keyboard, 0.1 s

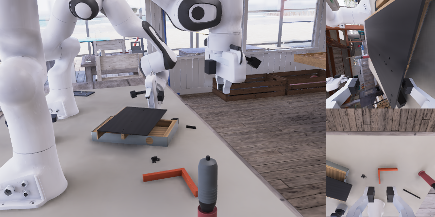R 166 215 840, 0 100 0, 22 0 -98, 21. L -77 393 1282, -22 35 -91, 5 94 35, 76. Camera 486, -1 31 95, 100 4 0

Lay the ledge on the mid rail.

R> a4 r4 s20 q2
